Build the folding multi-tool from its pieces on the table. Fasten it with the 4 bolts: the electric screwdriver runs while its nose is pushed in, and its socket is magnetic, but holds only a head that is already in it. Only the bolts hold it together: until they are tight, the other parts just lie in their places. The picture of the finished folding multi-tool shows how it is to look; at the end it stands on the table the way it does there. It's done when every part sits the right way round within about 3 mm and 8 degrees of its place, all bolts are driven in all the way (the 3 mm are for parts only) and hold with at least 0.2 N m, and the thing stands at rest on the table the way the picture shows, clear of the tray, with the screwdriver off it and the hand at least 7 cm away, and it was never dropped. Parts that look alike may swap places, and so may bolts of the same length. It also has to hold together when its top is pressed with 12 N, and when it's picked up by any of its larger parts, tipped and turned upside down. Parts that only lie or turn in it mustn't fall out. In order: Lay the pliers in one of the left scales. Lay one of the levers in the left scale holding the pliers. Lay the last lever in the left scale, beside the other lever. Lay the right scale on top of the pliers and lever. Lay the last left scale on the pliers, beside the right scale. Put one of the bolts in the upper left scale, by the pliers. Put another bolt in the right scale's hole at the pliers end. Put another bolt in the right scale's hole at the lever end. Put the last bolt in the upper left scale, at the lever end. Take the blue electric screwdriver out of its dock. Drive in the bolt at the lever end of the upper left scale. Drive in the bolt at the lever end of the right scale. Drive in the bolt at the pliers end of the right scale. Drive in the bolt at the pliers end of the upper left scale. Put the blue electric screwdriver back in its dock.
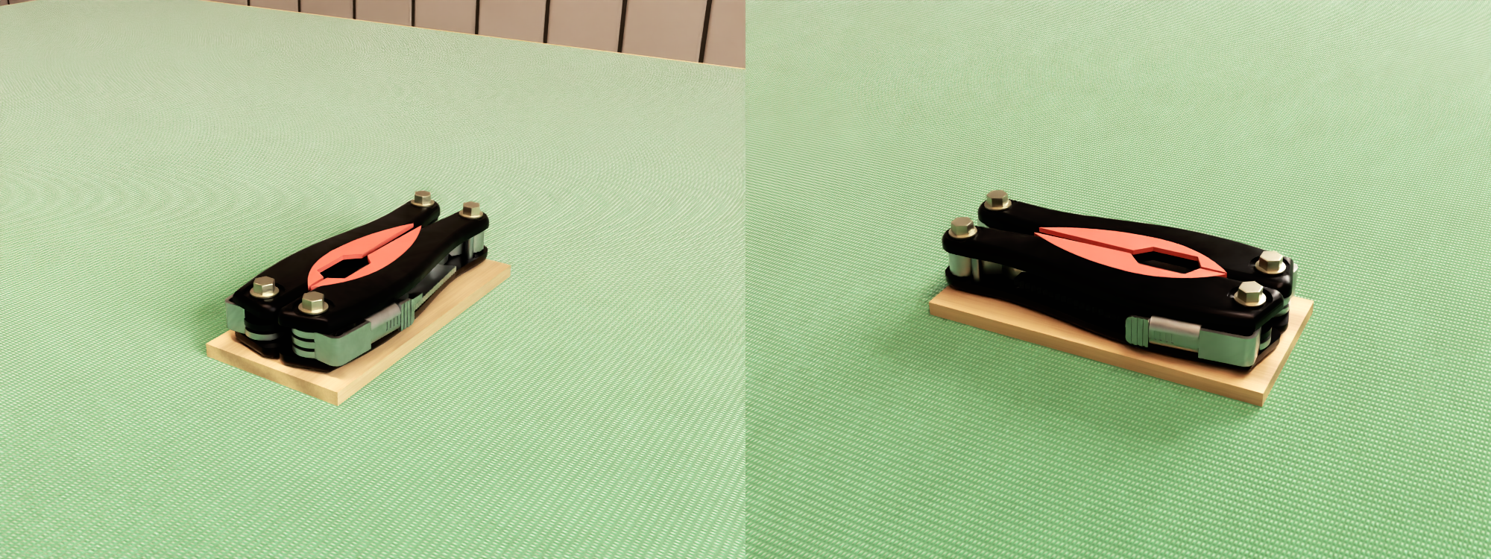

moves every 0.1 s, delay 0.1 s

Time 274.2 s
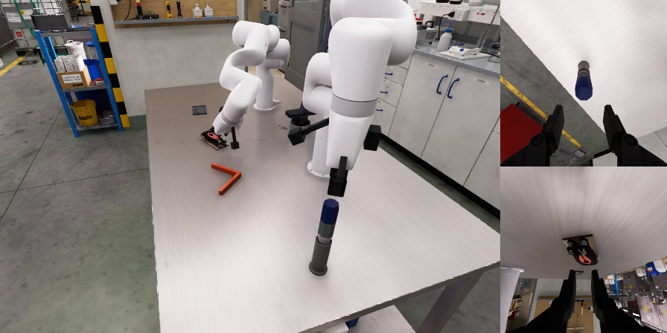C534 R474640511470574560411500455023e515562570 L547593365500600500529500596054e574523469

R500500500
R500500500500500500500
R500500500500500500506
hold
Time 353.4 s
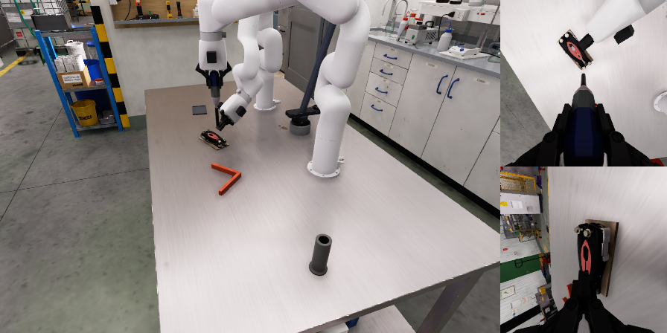C534 R467649539440559446545581539000e511525621 L467592521500600500600500501034e567523484

R492505494 L476503542500510500500
R495503496 L477506539501510500500
R498501498 L483511531501508501500
L488514522501506501500
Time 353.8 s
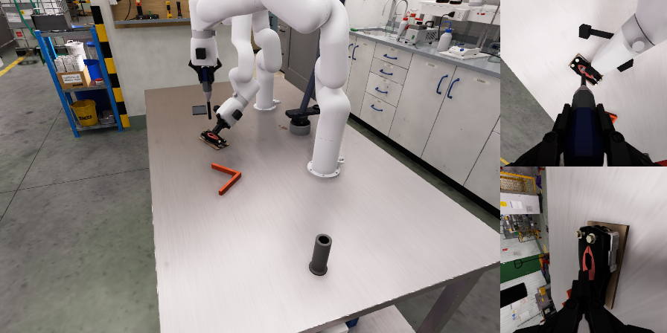C534 R464651536440559447545581539000e503527619 L456595541501600500599499484034e546529487

L493515514
L498515506500501500500
L499510502
L500507500
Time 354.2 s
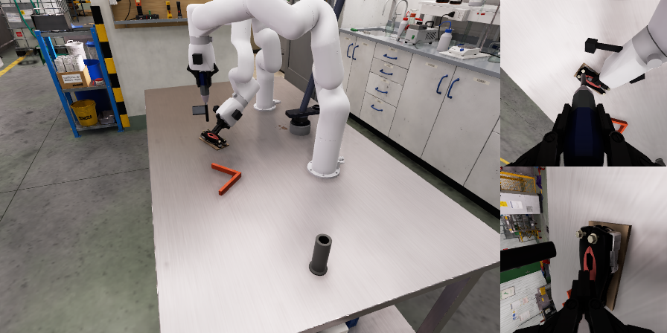C534 R464651536440559447545581539000e503527619 L453601547500600501598500480034e543530488

L500504499
hold
L500498500
hold
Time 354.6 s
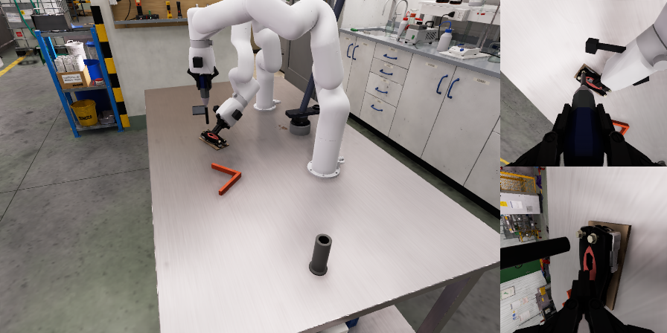C534 R464651536440559447545581539000e503527619 L453604547500600501598500480034e542530488

hold
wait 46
L500501500
L500504500
L500506500499500500500
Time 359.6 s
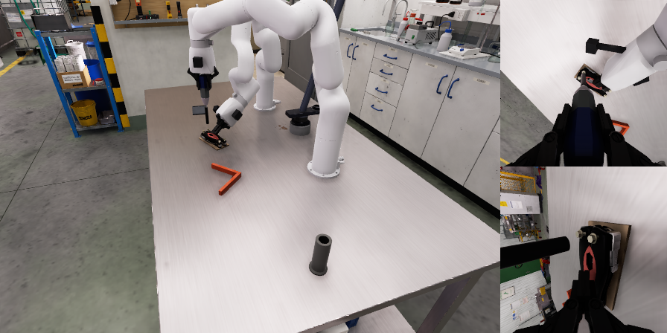C534 R464651536440559447545581539000e503527619 L453604547500600501598500480034e542530488

L500506500
L500506501
L500506500
L500505500
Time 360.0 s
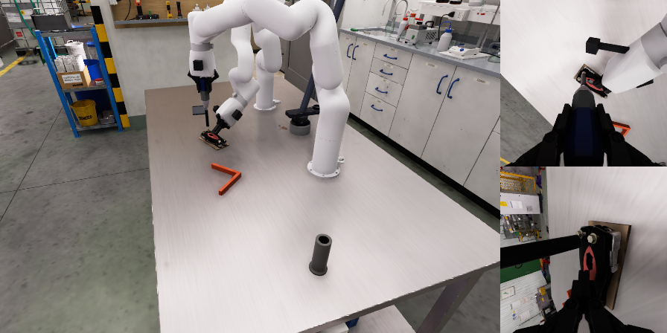C534 R464651536440559447545581539000e503527619 L453607547500600500598500480034e542531488

L500503500
L500502500
L500502500
L500502500
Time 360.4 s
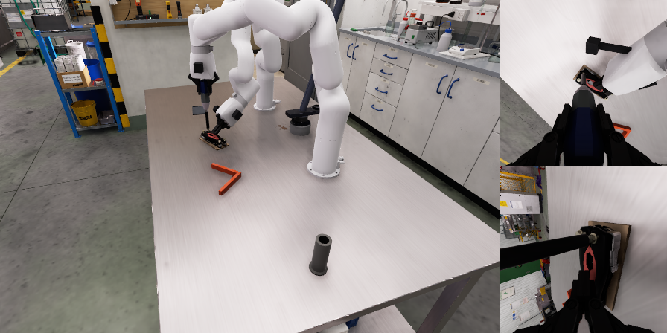C534 R464651536440559447545581539000e503527619 L453609547500600500598500480034e541531488

hold
hold
hold
hold
Le502500505
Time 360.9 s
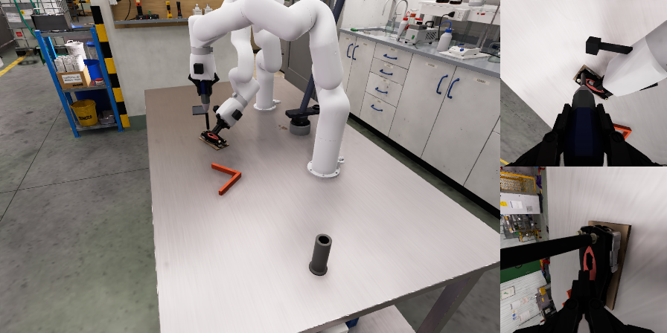C534 R464651536440559447545581539000e503527619 L453610547500600500598500480034e541531488

hold
L500499500500500500500
L500502499
L500504500
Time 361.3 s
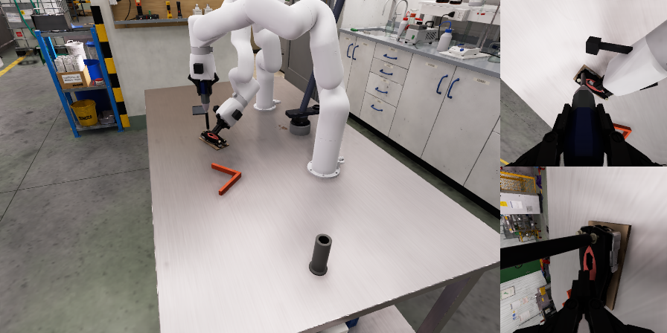C534 R464651536440559447545581539000e503527619 L453610547500600500598500480034e542531489

L500504501
L500505500
hold
L501505499
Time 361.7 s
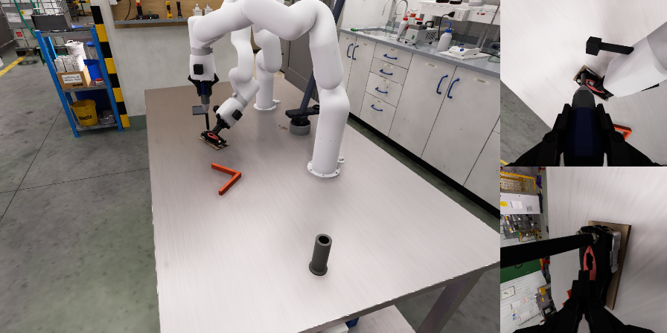C534 R464651536440559447545581539000e503527619 L453611547500600500598500480034e541531489

hold
hold
L500505500
hold
